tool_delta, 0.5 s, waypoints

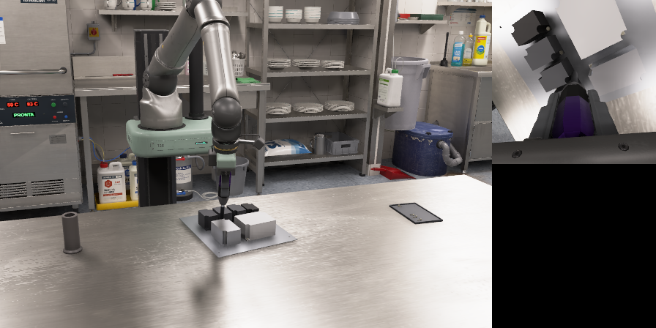R -51 458 1293, -3 97 22, 8 22 -97, 31. Base. Camera 595, 0 29 96, 100 -2 0

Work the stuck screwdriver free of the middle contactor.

R504506512506495501470 B500500500
